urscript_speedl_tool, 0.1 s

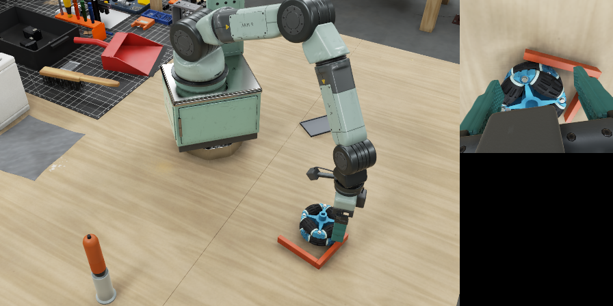R 280 1007 875, 0 100 0, -28 0 -96, 94. Camera 1082, 0 66 75, 100 0 0

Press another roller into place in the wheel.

speedl(in_tool([0.000, -0.001, 0.012, 0.00, 0.00, 0.00]), a=5)
rq_move(0)
